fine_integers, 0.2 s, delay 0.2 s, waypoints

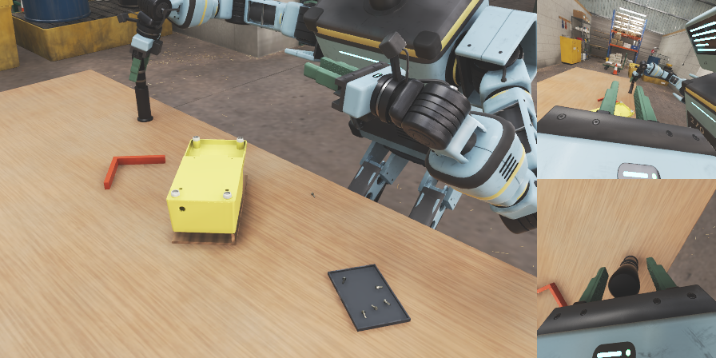R 391 -651 147, 21 -27 -94, -79 -62 0, 68. L 537 154 388, 0 -100 9, -100 0 0, 28. Base. Camera 1160 668 656, -61 -61 -51, -71 70 0
39059,-65062,14749,26533,-12904,4748,6803,53736,15366,38756,11473,-11420,12472,2808,0,0,0

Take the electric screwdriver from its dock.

39198,-65200,14749,26627,-12740,4749,6803,53740,15361,38707,11462,-11415,12468,2808,6,45,1
